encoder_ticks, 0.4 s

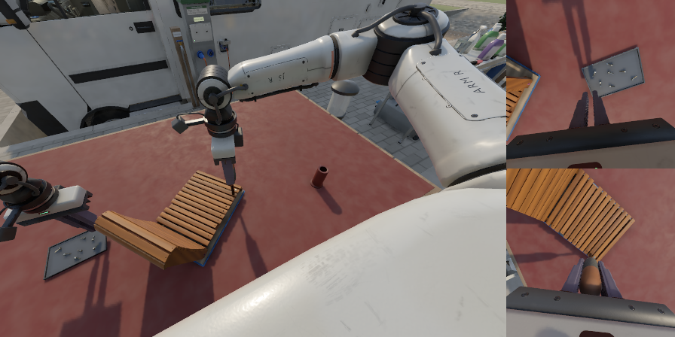R joints 103 28 -107 99 -80 78 -3, 452 -103 147, 0 0 -100, 95 -31 0, 33. L joints 73 51 -83 86 -102 80 -151, 518 311 47, 5 -1 -100, 11 99 0, 11. Torso joints 344. Base. Head -25 50. Camera 139 -33 548, 58 -27 -77, -42 -91 0
3220,2364,831,3177,1135,2931,2009,33,2878,2628,1098,3029,893,2957,335,11,344,0,0,2048,1763,2617

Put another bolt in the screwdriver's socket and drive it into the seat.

3215,2364,827,3177,1131,2927,2009,0,2878,2627,1098,3028,893,2957,335,11,343,0,0,2048,1763,2617
